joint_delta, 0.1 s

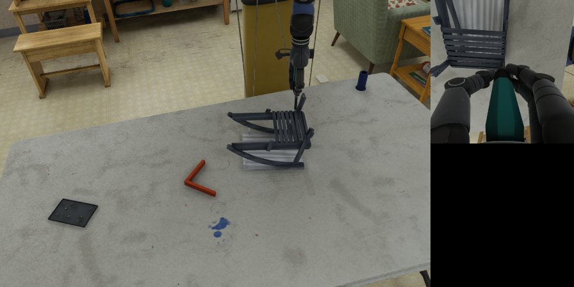R joints 101 36 -117 102 -68 5 -10, 761 -211 242, 0 1 -100, -96 27 0, 18, tips 0 -24 176, 15 16 177, -15 18 177. Torso joints 841. Base. Camera 1867 -726 1038, -74 12 -66, 22 97 -7

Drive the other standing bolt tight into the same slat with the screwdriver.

R502499497501501501501485t500522491i500484493m500482492 T499 B500500500
